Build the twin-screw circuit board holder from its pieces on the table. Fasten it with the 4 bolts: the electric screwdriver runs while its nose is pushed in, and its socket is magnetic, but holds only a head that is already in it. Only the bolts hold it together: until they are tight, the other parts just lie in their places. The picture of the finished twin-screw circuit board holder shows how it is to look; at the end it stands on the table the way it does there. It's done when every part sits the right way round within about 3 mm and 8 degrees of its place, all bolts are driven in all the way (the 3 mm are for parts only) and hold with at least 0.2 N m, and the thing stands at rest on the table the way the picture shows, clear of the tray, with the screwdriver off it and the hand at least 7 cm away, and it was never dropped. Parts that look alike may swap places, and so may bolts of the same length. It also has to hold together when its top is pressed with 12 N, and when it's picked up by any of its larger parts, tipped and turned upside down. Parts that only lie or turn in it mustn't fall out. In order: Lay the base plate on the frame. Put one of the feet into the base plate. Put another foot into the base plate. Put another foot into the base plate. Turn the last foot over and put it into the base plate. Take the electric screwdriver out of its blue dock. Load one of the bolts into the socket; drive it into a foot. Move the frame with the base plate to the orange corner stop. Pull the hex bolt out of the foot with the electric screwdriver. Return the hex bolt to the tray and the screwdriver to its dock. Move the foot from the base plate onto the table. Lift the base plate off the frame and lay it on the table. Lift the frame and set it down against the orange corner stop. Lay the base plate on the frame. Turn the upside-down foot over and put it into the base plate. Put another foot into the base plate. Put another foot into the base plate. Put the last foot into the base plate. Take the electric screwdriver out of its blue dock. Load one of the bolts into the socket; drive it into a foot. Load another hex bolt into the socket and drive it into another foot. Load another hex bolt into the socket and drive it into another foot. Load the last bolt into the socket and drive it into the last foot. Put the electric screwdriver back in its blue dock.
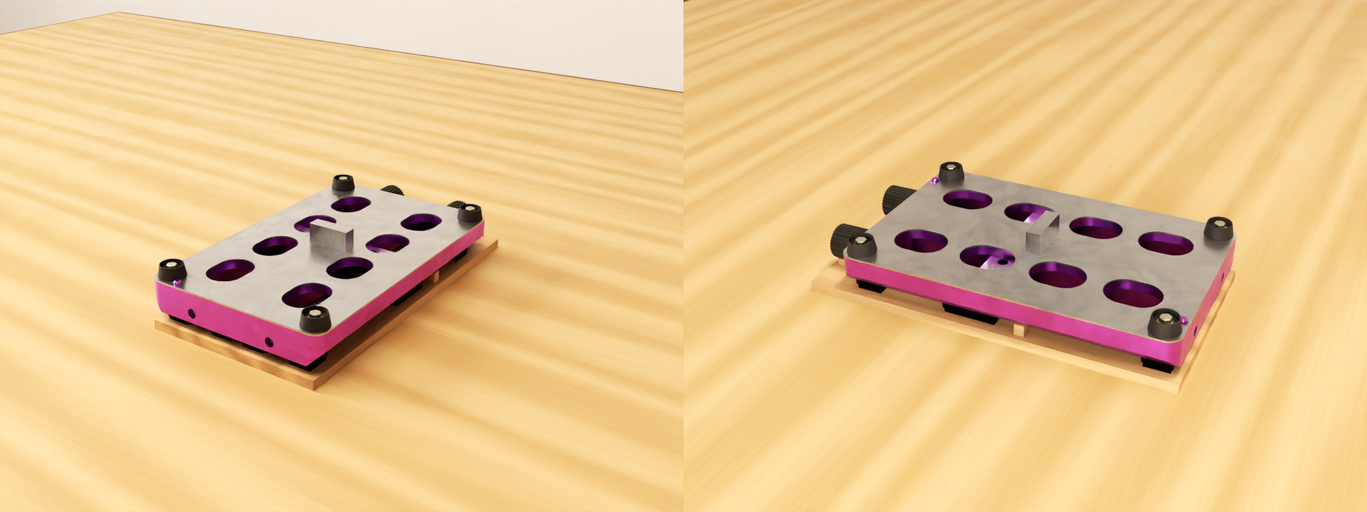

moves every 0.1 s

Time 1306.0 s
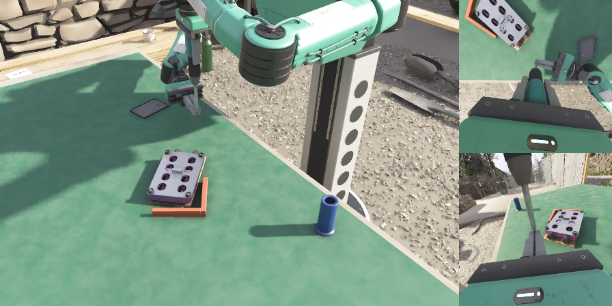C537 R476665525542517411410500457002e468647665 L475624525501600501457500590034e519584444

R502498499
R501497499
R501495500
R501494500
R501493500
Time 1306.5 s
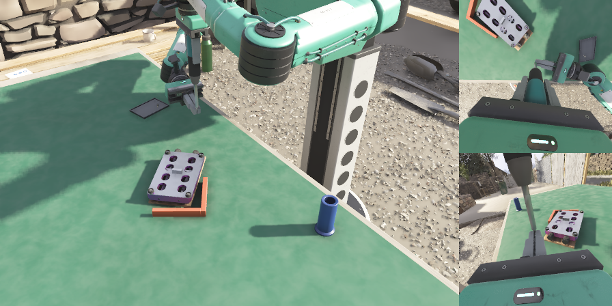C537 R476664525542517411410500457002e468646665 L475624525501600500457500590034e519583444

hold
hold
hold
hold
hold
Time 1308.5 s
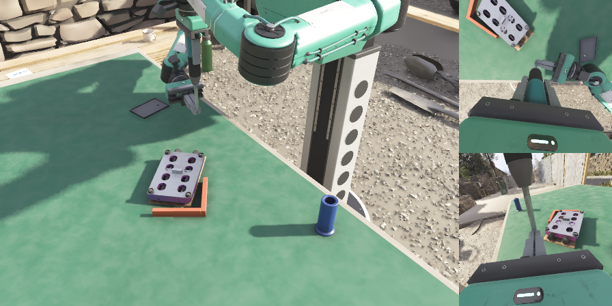C537 R476665524542517411410500457001e468647665 L475624525501600500457500590034e518583444

hold
R501500500
R501502500
hold
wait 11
R501500500
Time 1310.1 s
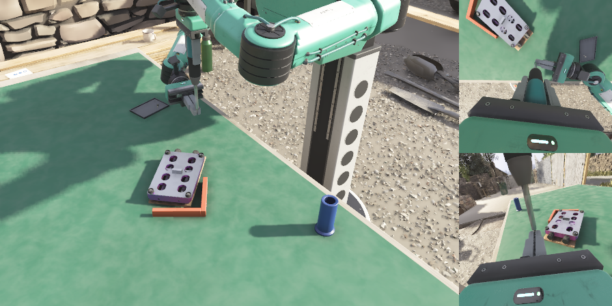C537 R476665525542517411410500457002e469647665 L475624525501600500457500590034e519583444

R501501500
hold
hold
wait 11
R501500500
hold
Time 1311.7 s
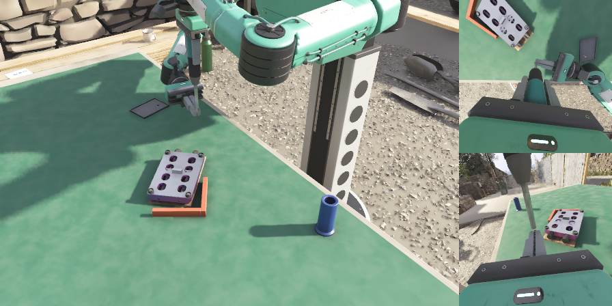C537 R476666525542517411410500457002e469647665 L475624525501600500457500590034e519583444

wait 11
R501500500
R501502500
R501504500
R502505500
R502504500
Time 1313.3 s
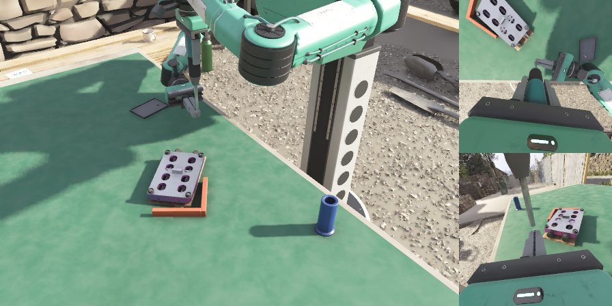C537 R476668525542517411410500457002e470648665 L475624525501600500457500590034e519583444

hold
R501500500
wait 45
R501498500
R501496501
R501494501
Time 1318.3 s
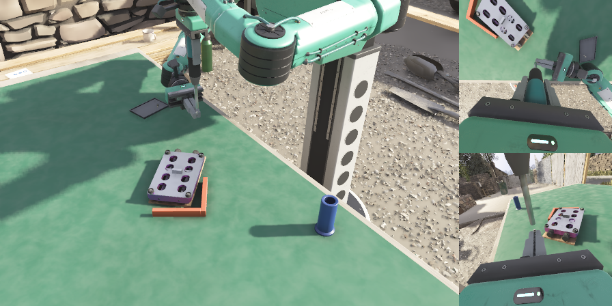C537 R476668525542517411410500457002e470648665 L475624525501600500457500590034e519583444

R501494500
R501493500
R501493500
R501493500
R501494500
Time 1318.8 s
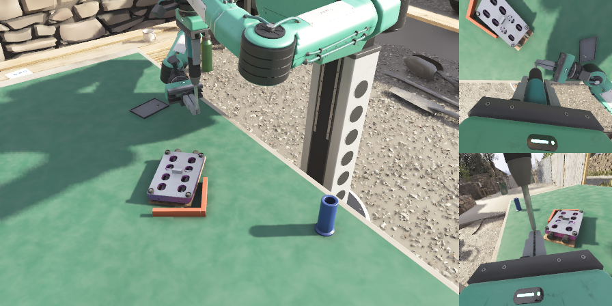C537 R476665525542517411410500457002e468647665 L475624525501600500457500590034e519583444

R501495500
R501500500
hold
hold
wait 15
R502498499
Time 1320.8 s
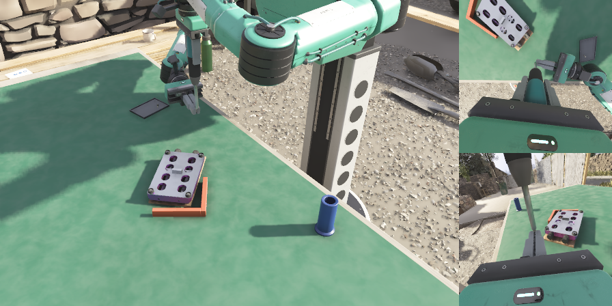C537 R476665525542517411410500457002e469647665 L475624525501600500457500590034e519583444

R502497499
R502497498
R502497498
hold
R502497498
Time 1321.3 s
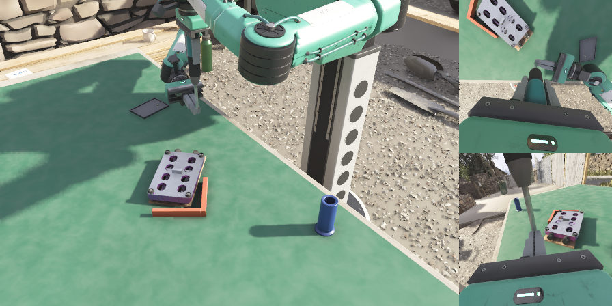C537 R476664525542517411410500457002e468647665 L475624525501600500457500590034e518583444

hold
R502498498
hold
R502499498
hold
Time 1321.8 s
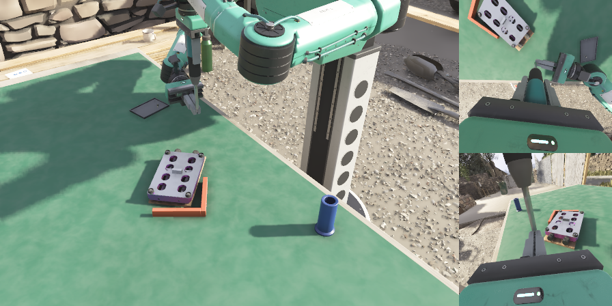C537 R476664524542517411410500457002e468647664 L475624524501600499457501590034e518583444

hold
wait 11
R501498501
R500498502
hold
R501497500
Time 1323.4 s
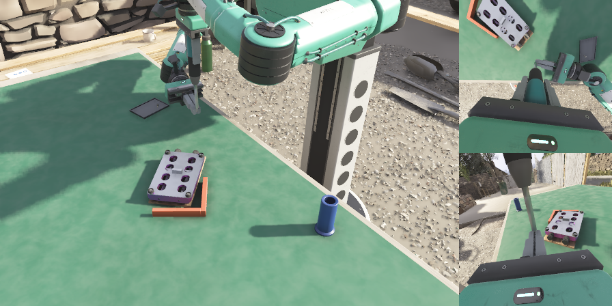C537 R476664524542517411410500457002e468647665 L475624525501600500457500590034e518583444

R502495500
R502493500
R501493500
R501494500
L502502500
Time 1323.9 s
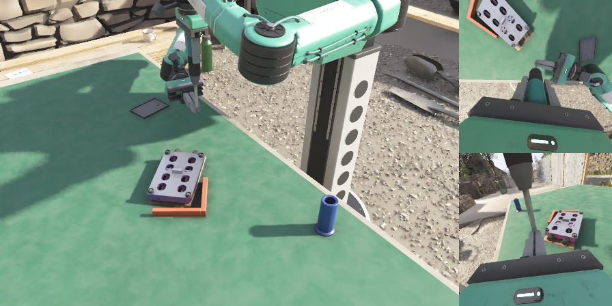C537 R476663525542517411409500458002e467645665 L475623525501600500457500590034e518583444

L502501500
R502496499
hold
hold
R502498500
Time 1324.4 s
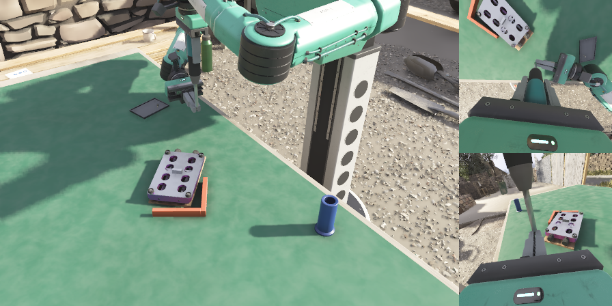C537 R476663525542517411409500457002e467645665 L475623525501600500457501590034e518583444

R502501499
R502502499
hold
hold
hold
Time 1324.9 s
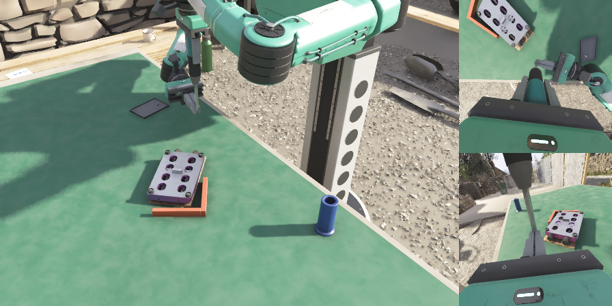C537 R476664524542517411409500457001e468646665 L476624525502600500457501590034e518583444

hold
hold
hold
hold
hold
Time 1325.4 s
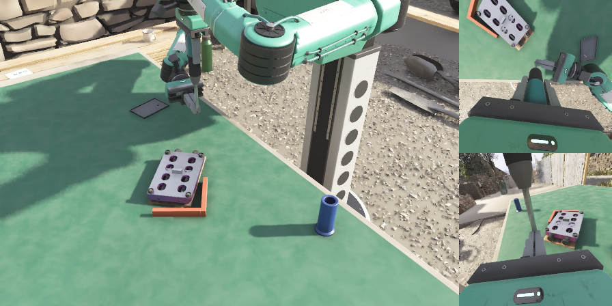C537 R476664524542517411409500457001e468646665 L476624525502600500457501590034e518583444

hold
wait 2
R502499499
R502501499
R501503500
hold
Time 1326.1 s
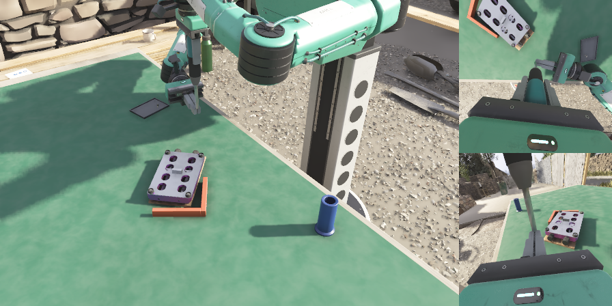C537 R476664524542517411410500457001e468647665 L476624525502600500457501590034e518583444

hold
hold
hold
hold
hold
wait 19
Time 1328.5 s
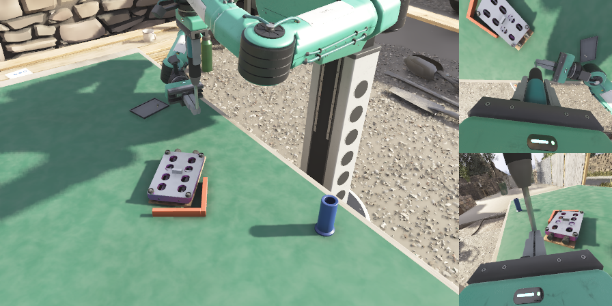C537 R476665524542516411409500457001e469647665 L476624525501600500457501590034e518583444

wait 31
R501498500
hold
R500497500
hold
R501498500
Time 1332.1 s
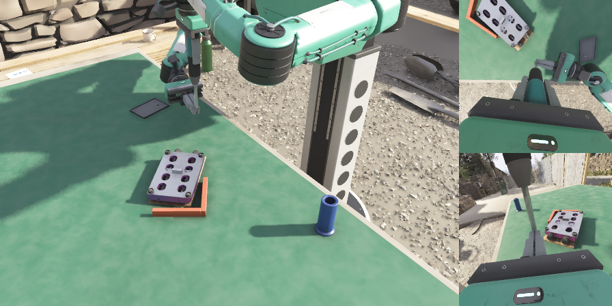C537 R476664525542517411410500457001e468647665 L475624525501600500457500590034e518583444

hold
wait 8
R501499500500500500514
R501499500500500500513
hold
hold
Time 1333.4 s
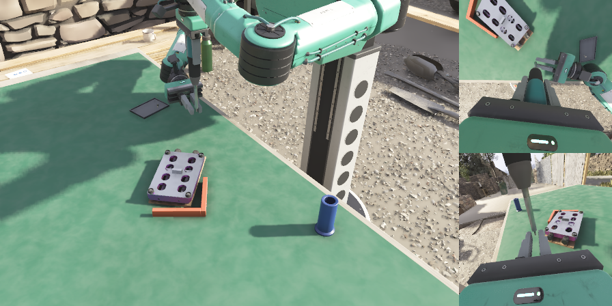C537 R476664525542517411410500457014e468647665 L475624525501600500457500590034e519583444

hold
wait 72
R501499503 L501495499
R498499510 L501487498
R492500519502500501500 L497485493e504480496
R484502530508500502500e491472522 L488496482e508481491
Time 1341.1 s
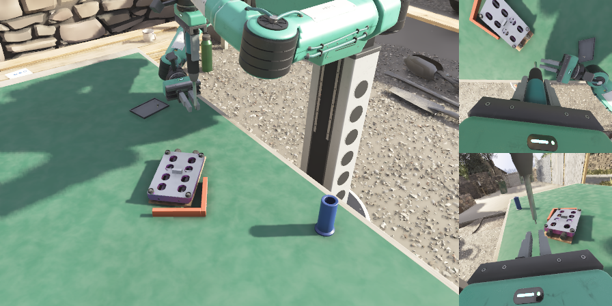C537 R473665530542519411409501458014e468645669 L474621523501600500457500590034e519580443

R479504536516500503500 L479508471
R475504538525501505500 L476516465
R473508538531503507500 L476522464
R471507540533504508500 L475522465
R472509541534505509503 L477521469e505509495
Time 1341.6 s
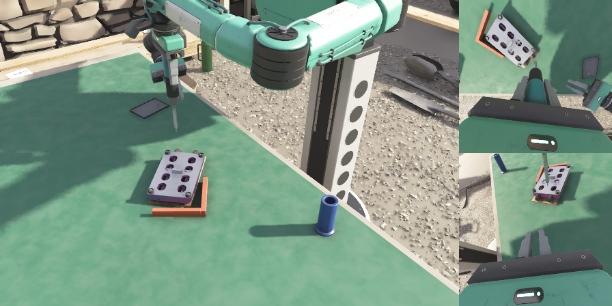C537 R458668551534564431407510464014e456616679 L460631505501600501457500590034e524583438

R471509541534506509500 L481520473
R471507540534507510500 L486518479
R473506539533508511500 L494514489
R475508537532508511503 L501511497
R476511535531508511495
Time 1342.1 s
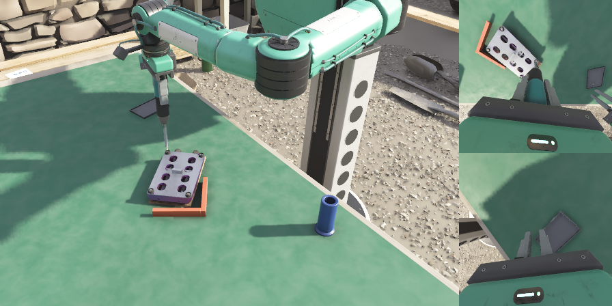C537 R443673572511597476402507484017e451609677 L456640498501600500457500590034e526587437

R479516531527507511500
R487524522519504508500
R495528512511502504500
R500524505505501502500
R502515500
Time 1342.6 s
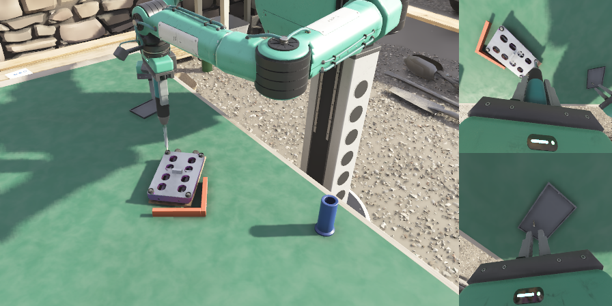C537 R437685580500600500400500491012e448615672 L456640498501600500457500590034e526587437

hold
hold
hold
hold
hold
hold
hold
hold
hold
hold
hold
hold
R501499500
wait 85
L501499500
